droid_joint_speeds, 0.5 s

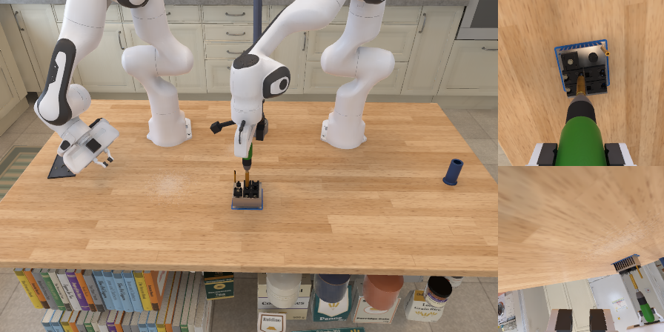R joints 5 13 -48 152 61 65 -140, 361 -505 99, 25 70 -67, -77 57 30, 13. L joints 12 9 34 128 -8 45 -48, 437 -26 211, 0 0 -100, -99 15 0, 35. Camera 1416 6 894, -79 -2 -61, -2 100 0

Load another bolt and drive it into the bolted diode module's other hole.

[-0.04, 0.04, -0.06, -0.03, -0.35, -0.65, -0.85, 0.84, 0.00, 0.00, 0.00, 0.00, 0.00, 0.00, 0.00, 1.00]
